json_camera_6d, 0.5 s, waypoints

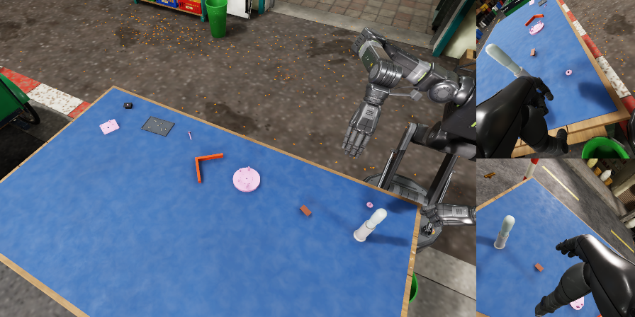R 405 -55 922, 1 59 81, -45 72 -52, 96, tips 15 -12 123, 21 106 124, 4 106 125, -13 107 122, -28 104 102. L 709 212 999, 6 46 89, 95 23 -19, 36, tips 15 -11 113, 15 -83 114, 6 -43 74, -10 -40 66, -21 -39 59. Base. Camera 1065, -1 -59 -81
{"right": {"position": [0.405, -0.055, 0.922], "rotation": [0.891, 0.362, -0.274, -0.454, 0.722, -0.522], "gripper": 0.096, "thumb": [0.015, -0.012, 0.123], "index": [0.021, 0.106, 0.124], "middle": [0.004, 0.106, 0.125], "ring": [-0.013, 0.107, 0.122], "little": [-0.028, 0.104, 0.102]}, "left": {"position": [0.709, 0.212, 0.999], "rotation": [0.294, -0.857, 0.424, 0.954, 0.235, -0.188], "gripper": 0.036, "thumb": [0.015, -0.011, 0.113], "index": [0.015, -0.083, 0.114], "middle": [0.006, -0.043, 0.074], "ring": [-0.010, -0.040, 0.066], "little": [-0.021, -0.039, 0.059]}, "base": [0.000, 0.000, 0.000]}

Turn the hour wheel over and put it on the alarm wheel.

{"right": {"position": [0.404, -0.055, 0.923], "rotation": [0.891, 0.360, -0.276, -0.454, 0.722, -0.522], "gripper": 0.096, "thumb": [0.015, -0.012, 0.123], "index": [0.021, 0.106, 0.124], "middle": [0.004, 0.106, 0.125], "ring": [-0.013, 0.107, 0.122], "little": [-0.028, 0.104, 0.102]}, "left": {"position": [0.709, 0.212, 0.999], "rotation": [0.294, -0.857, 0.423, 0.954, 0.234, -0.190], "gripper": 0.036, "thumb": [0.015, -0.012, 0.113], "index": [0.015, -0.082, 0.114], "middle": [0.006, -0.044, 0.073], "ring": [-0.010, -0.040, 0.066], "little": [-0.021, -0.039, 0.059]}, "base": [0.000, 0.032, 0.000]}
